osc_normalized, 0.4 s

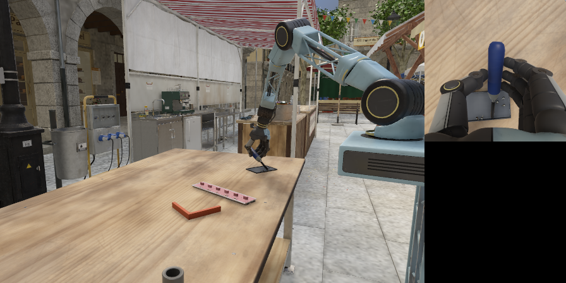R 718 -524 834, 31 -23 -92, -58 -81 1, 25, tips 0 -26 175, 30 23 178, 0 23 177, -30 23 177. Base. Camera 82 1012 1177, 51 -84 -16, -86 -52 0

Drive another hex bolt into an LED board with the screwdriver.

[-0.015, 0.011, -0.021, 0.000, 0.000, 0.000, 0.86, 0.000, 0.000, 0.000, 0.000, 0.000, 0.000, 0.000, 0.000, 0.000, 0.000, 0.000, 0.000, 0.000, 0.000, 0.000]
